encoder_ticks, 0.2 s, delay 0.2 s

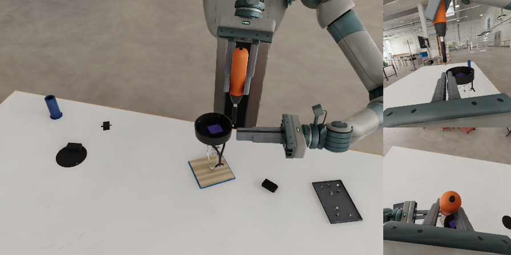R joints 114 10 -93 107 -103 88 -82, 615 61 1143, 59 0 -81, 0 -100 -1, 36. L joints 35 45 -42 103 -48 42 -74, 600 84 981, 17 -98 -4, -98 -17 0, 6. Torso joints 688. Base. Camera 1274 125 1626, -71 -19 -68, -26 97 -1
3348,2160,988,3270,878,3052,1117,36,2449,2560,1565,3218,1502,2528,1210,6,688,0,0,2048

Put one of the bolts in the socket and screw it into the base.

3365,2237,995,3459,904,3079,1222,26,2433,2579,1534,3316,1458,2446,1261,0,688,0,0,2048
